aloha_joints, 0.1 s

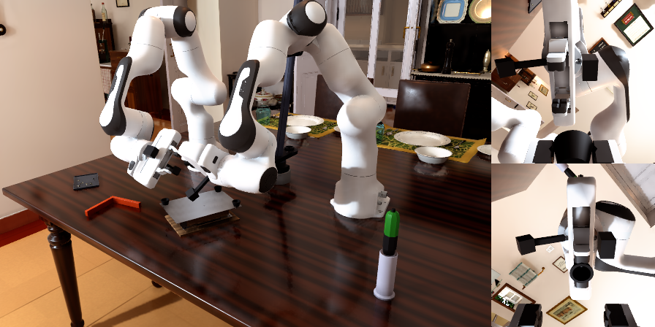R joints 9 17 4 140 101 84 -113, 481 -65 210, 0 100 0, -70 0 71, 44. L joints 83 32 -65 140 122 103 -11, 487 23 230, 1 -100 -3, 70 -2 72, 27. Camera 1250 854 632, -73 -59 -35, -63 78 -2
[1.442, 0.562, -1.134, 2.445, 2.128, 1.795, -0.195, 0.34, 0.159, 0.296, 0.066, 2.444, 1.770, 1.466, -1.964, 0.55]

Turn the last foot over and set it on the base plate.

[1.392, 0.602, -1.047, 2.435, 2.185, 1.833, -0.210, 0.30, 0.159, 0.296, 0.066, 2.444, 1.769, 1.467, -1.964, 0.55]
